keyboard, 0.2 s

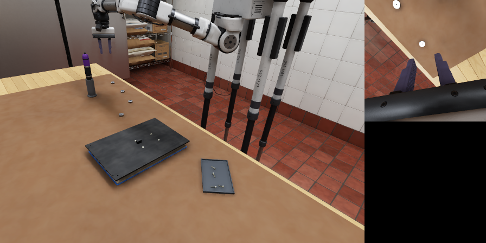R -405 328 1234, 0 100 0, -95 0 -31, 34. Base. Camera 529, 3 52 85, 100 -6 0

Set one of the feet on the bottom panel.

> d5 f28 w19
